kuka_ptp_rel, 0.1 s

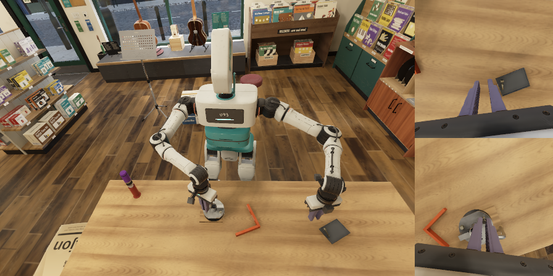R joints 86 14 -85 71 -96 92 81, 540 -52 141, 3 0 -100, -40 -92 -1, 9. L joints 67 63 -64 80 79 -93 36, 494 451 107, 0 0 -100, -35 94 0, 21. Torso joints 341. Base. Camera 983 137 1038, -71 -21 -67, -19 98 -10

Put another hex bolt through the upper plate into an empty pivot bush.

R: PTP_REL {A1 -0.18, A2 -0.10, A3 -0.10, A4 -0.20, A5 -0.13, A6 -0.20, A7 -0.09}
R: GRIP(0.0)
